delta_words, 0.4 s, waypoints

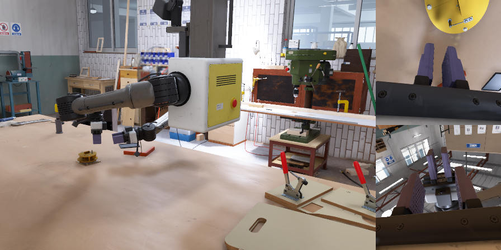R -361 435 1598, -95 14 -27, 27 0 -96, 46. L -446 443 1576, 0 100 0, -26 0 96, 16. Base. Camera 557, 0 22 98, 100 -1 0

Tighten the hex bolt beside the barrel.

R right 2 down 1 away 2 tipaway 0 L right 2 down 1 away 2 tipaway 0 B501538500
